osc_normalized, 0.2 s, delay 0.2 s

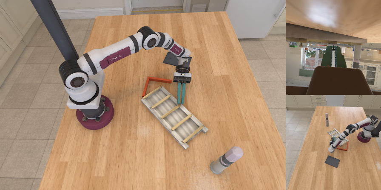R 402 46 799, -11 -94 -33, 99 -11 0, 6. Camera 282 -392 1489, -7 57 -82, 100 3 -6

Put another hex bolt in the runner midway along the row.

[0.000, 0.000, -0.003, 0.000, 0.000, 0.000, 1.00]
